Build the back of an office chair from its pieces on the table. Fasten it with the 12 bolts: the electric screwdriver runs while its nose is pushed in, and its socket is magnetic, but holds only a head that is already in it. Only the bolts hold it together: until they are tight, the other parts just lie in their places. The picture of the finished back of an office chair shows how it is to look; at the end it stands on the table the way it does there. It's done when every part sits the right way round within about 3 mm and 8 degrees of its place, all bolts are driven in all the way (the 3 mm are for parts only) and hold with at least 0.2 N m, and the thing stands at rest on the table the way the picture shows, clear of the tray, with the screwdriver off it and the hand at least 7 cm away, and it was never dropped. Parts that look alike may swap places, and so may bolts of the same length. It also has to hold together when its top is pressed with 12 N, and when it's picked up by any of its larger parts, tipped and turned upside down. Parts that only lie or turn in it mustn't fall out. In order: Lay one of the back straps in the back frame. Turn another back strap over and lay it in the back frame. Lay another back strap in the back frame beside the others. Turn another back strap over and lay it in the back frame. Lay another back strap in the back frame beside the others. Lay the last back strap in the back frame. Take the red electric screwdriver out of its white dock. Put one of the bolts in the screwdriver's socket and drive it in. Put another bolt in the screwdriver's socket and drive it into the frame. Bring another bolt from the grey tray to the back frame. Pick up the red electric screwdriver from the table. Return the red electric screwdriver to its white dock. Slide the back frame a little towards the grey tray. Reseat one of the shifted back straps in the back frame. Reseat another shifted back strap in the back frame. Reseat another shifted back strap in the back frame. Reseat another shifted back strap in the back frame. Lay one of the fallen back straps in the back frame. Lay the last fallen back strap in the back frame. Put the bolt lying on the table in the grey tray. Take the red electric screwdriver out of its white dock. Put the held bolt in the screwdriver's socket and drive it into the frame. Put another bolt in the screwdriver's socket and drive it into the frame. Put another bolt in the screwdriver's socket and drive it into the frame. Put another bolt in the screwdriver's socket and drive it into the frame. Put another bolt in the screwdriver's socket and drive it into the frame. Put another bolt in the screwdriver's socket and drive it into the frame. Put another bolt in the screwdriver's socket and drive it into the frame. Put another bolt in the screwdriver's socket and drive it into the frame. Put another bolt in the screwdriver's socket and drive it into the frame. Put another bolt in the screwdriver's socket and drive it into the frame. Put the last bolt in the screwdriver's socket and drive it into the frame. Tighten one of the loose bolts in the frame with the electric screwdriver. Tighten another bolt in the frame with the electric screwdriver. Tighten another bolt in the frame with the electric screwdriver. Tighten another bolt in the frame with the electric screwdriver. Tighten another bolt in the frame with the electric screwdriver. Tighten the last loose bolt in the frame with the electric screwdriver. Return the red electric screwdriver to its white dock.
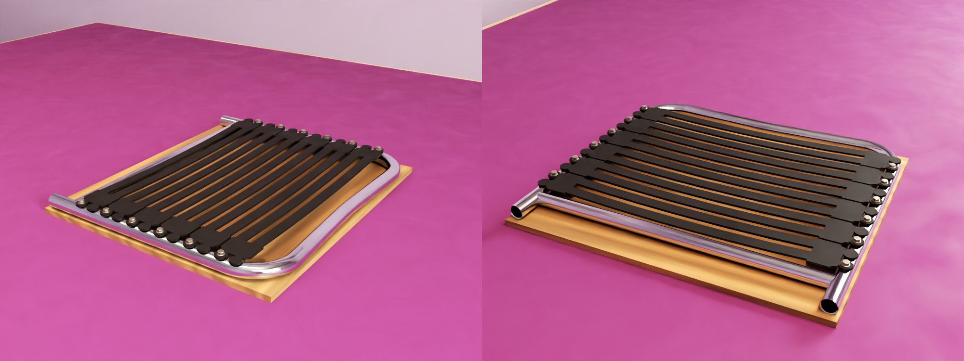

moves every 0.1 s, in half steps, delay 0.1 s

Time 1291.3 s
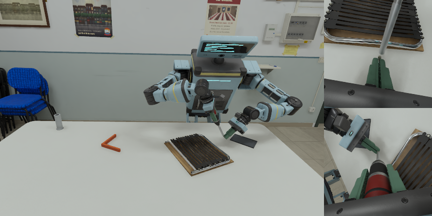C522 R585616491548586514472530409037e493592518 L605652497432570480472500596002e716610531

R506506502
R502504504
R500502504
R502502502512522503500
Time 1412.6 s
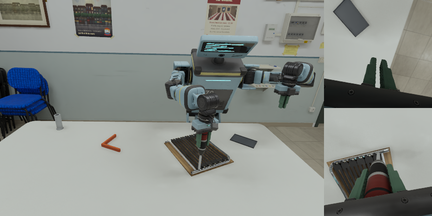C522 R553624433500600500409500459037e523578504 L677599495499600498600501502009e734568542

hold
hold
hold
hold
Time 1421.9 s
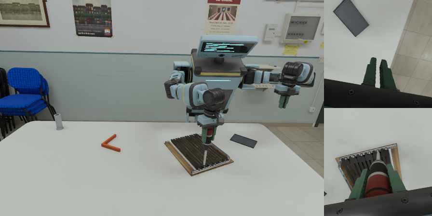C522 R560620438500600501409500459037e523577504 L677599495499600498600501502009e734568542

R506508494
R502506498
R500504500
R498504502
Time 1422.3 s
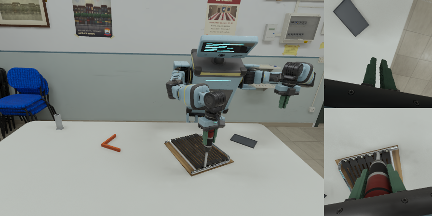C522 R561622437500600501409500459037e525578504 L677599495499600498600501502009e734568542

hold
hold
hold
hold
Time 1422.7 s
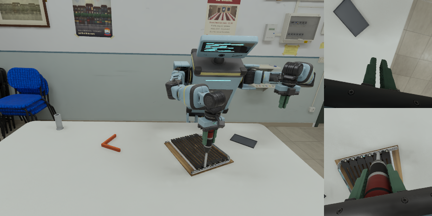C522 R561623437500600500409500459037e524578504 L677599495499600498600501502009e734568542

hold
hold
R500504500
R500510500
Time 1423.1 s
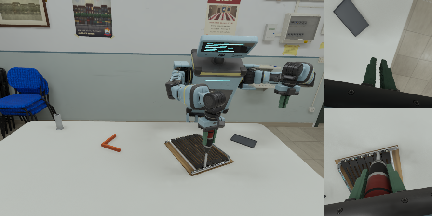C522 R561623437500600500409500459037e524578504 L677599495499600498600501502009e734568542

R502510500
R502508500
R500508498
hold
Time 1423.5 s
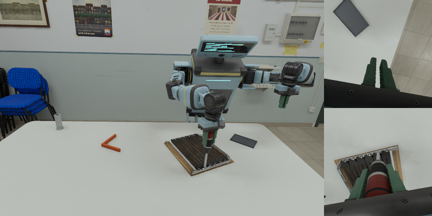C522 R561624437500600501409500459037e525578504 L677599495499600498600501502009e734568542

R500506500
R502508500
hold
hold
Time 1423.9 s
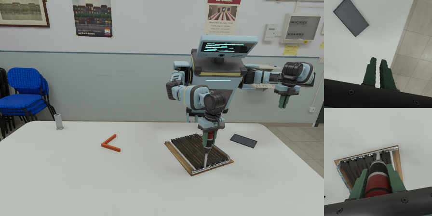C522 R561624437500600501409500459037e525579504 L677599495499600498600501502009e734568542

hold
hold
hold
hold
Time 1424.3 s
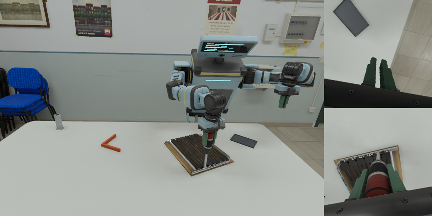C522 R561624437500600501409500459037e525579504 L677599495499600498600501502009e734568542

R500506498
hold
hold
hold
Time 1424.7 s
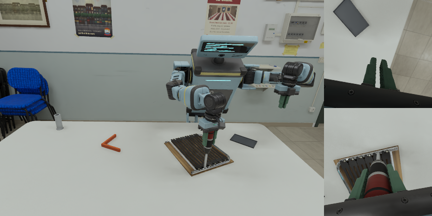C522 R561624437500600501409500459037e525579504 L677599495499600498600501502009e734568542

hold
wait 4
R500502500
R500498500
R500498500500498500500
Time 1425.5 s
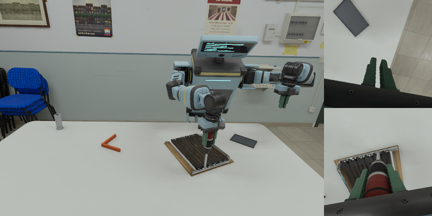C522 R561624437500600501409500459037e525578504 L677599495499600498600501502009e734568542

R500500500500494500500
R502498500500494500500
R500496500500496500500
R500490500
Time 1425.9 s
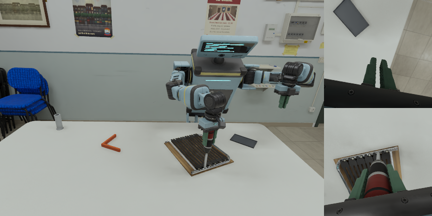C522 R561624437500600501410500456037e525578504 L677599495499600498600501502009e734568542

R498486500
hold
R500494502
hold
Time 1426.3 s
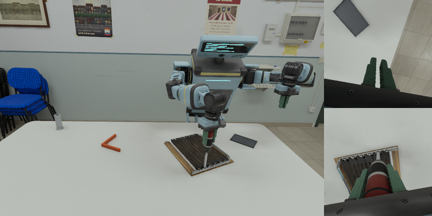C522 R561622437500600501410500456037e525577504 L677599495499600498600501502009e734568542

hold
hold
R500496500
R500492500
R502490500
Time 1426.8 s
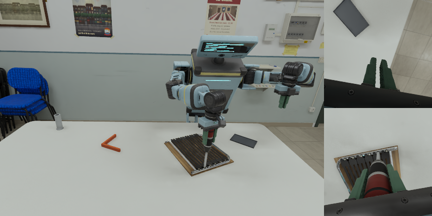C522 R561622437500600501410500456037e525577504 L677599495499600498600501502009e734568542

R502490500
R504490502
R511492509
R519496515500502500500
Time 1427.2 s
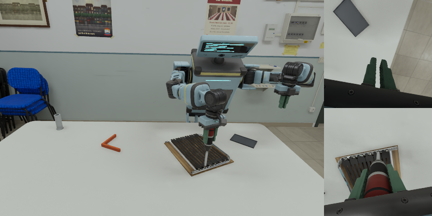C522 R562620437500600501410500456037e525577504 L677599495499600498600501502009e734568542

R523498516500504500500
R525498516500506500500
R523498514
R517498513500502500500
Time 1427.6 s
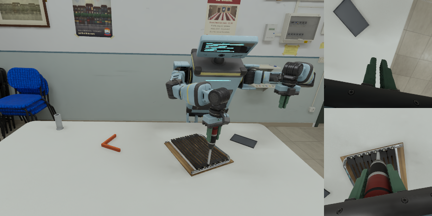C522 R567620441500600501409500459037e525577504 L677599495499600498600501502009e734568542

hold
hold
hold
hold
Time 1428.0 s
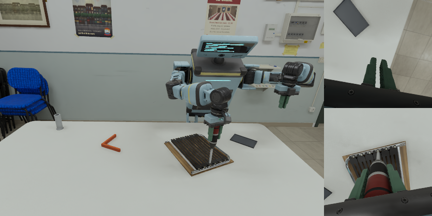C522 R568620442500600501409500459037e525578504 L677599495499600498600501502009e734568542

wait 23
R502498498
R504502494
R503506492
R502508494
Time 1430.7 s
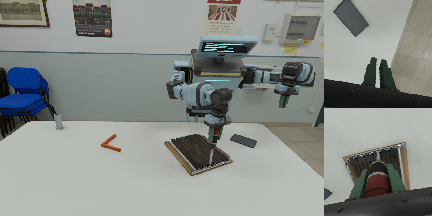C522 R569621441500600501409500459037e526578504 L677599495499600498600501502009e734568542

R502508496
R500506498
R500502500
hold
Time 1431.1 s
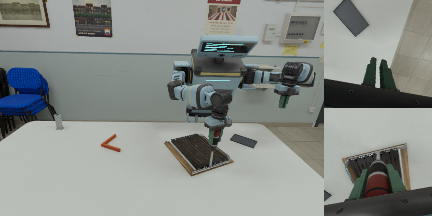C522 R569623440500600501409500459037e527578504 L677599495499600498600501502009e734568542

R500500500
hold
hold
hold
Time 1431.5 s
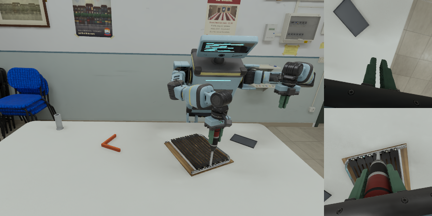C522 R569623440500600501409500459037e527578504 L677599495499600498600501502009e734568542

hold
hold
R500498502
R502498504
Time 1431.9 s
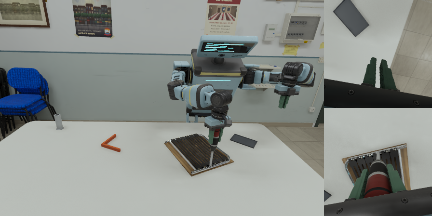C522 R569623440500600501409500459037e527578504 L677599495499600498600501502009e734568542

R502498506
hold
hold
hold
